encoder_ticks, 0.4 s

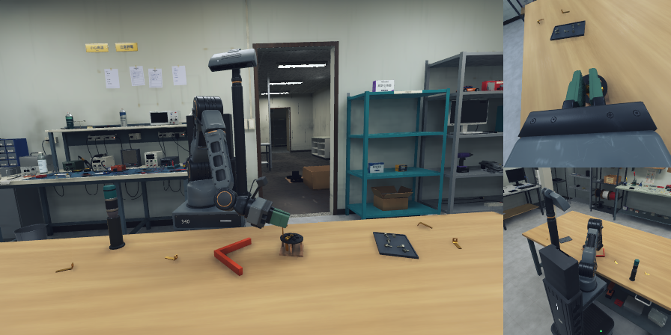R joints -28 34 122 118 59 23, 421 350 98, 16 94 -30, 99 -17 -1, 11. Torso joints 405. Base. Camera 1129 317 369, -99 -8 -15, -8 100 -4
1733,2435,3439,3386,2721,2304,11,405,0,0,2048

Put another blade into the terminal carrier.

1733,2449,3436,3392,2726,2293,8,405,0,0,2048
